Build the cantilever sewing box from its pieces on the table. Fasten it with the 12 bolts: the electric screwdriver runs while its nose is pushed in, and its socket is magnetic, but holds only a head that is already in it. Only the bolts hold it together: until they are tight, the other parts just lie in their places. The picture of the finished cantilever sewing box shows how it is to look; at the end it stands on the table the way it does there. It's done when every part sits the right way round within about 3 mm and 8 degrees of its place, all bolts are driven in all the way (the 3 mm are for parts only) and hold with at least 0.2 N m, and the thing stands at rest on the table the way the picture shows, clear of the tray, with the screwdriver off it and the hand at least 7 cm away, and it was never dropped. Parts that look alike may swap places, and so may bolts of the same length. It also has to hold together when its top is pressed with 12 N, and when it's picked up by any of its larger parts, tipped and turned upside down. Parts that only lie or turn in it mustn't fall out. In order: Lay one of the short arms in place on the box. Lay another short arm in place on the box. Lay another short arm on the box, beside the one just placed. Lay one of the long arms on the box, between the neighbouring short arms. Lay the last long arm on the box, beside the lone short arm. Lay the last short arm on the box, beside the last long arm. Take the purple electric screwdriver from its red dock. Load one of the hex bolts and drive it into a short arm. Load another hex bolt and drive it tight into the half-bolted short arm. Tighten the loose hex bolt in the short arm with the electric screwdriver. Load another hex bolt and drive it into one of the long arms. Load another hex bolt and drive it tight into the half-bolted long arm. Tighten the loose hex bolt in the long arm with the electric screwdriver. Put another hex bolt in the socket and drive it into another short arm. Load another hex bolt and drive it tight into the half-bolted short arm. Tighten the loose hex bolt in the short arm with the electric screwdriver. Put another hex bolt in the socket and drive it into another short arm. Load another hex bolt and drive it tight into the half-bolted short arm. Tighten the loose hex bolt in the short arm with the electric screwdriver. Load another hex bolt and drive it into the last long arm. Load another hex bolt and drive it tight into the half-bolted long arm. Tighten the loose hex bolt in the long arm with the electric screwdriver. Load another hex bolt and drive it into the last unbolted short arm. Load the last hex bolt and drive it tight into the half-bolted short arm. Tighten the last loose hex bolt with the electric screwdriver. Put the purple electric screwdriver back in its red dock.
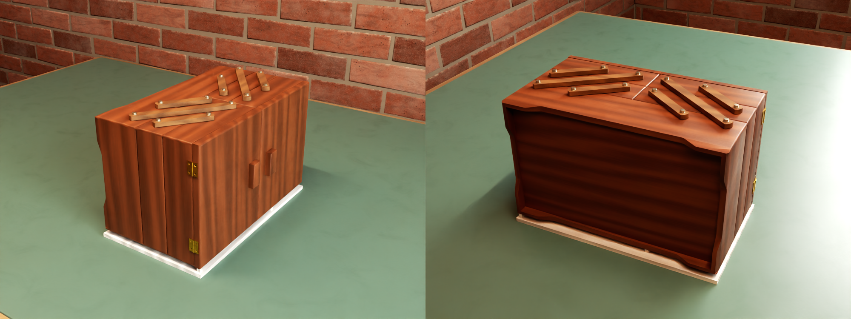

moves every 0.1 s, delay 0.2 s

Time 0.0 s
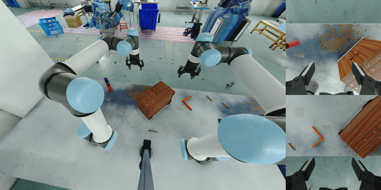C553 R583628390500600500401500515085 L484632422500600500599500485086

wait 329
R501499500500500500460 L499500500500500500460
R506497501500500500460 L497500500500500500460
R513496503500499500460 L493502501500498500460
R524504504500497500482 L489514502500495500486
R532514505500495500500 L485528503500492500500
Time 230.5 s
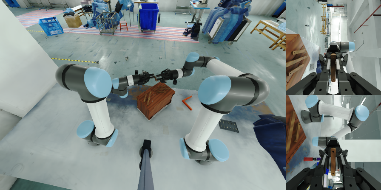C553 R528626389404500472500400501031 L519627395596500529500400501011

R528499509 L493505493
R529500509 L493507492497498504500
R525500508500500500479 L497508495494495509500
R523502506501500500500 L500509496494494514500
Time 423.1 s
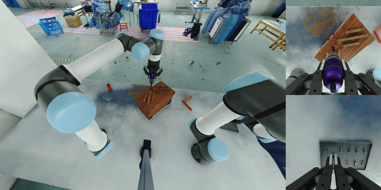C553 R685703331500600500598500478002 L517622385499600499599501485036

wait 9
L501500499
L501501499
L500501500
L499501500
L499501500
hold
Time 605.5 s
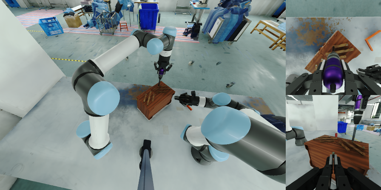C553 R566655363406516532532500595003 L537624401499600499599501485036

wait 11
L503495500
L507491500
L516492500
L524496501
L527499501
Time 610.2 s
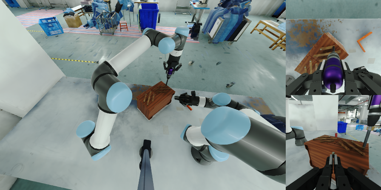C553 R566655363406516532532500595003 L554624402499600499599501485036

hold
hold
hold
hold
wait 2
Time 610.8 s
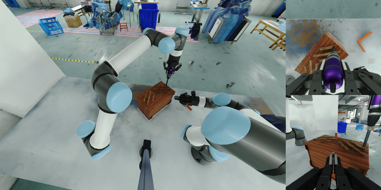C553 R566655363406516532532500595003 L554624402499600499599501485036

hold
hold
hold
hold
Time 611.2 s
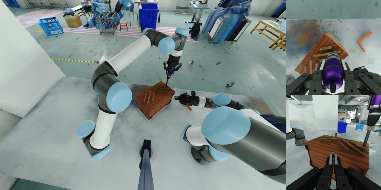C553 R566655363406516532532500595003 L554624402499600499599501485036

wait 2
L500502500
L501503500
L500504500
L500504500
L500504500
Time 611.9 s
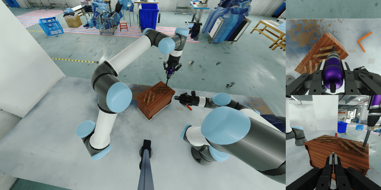C553 R566655363406516532532500595003 L554624402499600499599501485036

L500505500
L500505500
L500504500
hold
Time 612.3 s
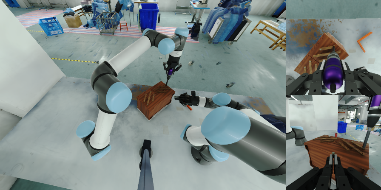C553 R566655363406516532532500595003 L554625402499600499599501485036

L500504500
hold
L500504500
hold
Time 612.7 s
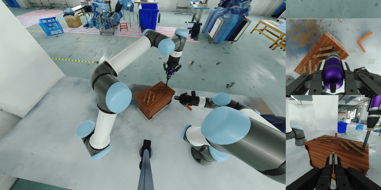C553 R566655363406516532532500595003 L554625402499600499599501485036

L500504500
L500505500
hold
hold
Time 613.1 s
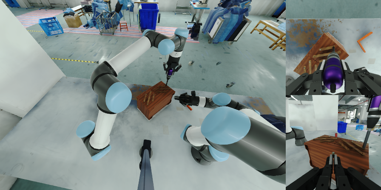C553 R566655363406516532532500595003 L554626402499600499599501485036

L499504500
hold
hold
L500504501
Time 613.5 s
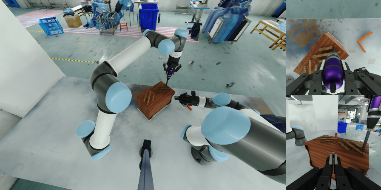C553 R566655363406516532532500595003 L554626402499600499599501485036

hold
hold
L500504500
hold
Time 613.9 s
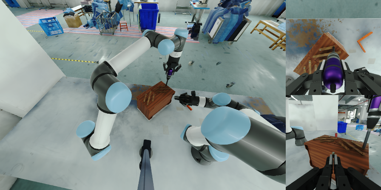C553 R566655363406516532532500595003 L554626402499600499599501485036

L499504500
hold
hold
hold
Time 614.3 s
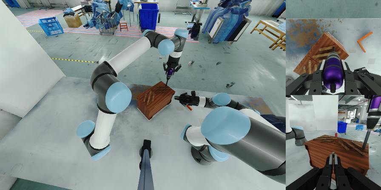C553 R566655363406516532532500595003 L554626402499600499599500485036

hold
hold
hold
hold
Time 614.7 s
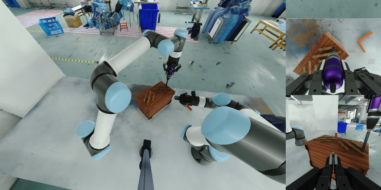C553 R566655363406516532532500595003 L554626402500600499599500486036

hold
L500502501
L500500501
L500498500
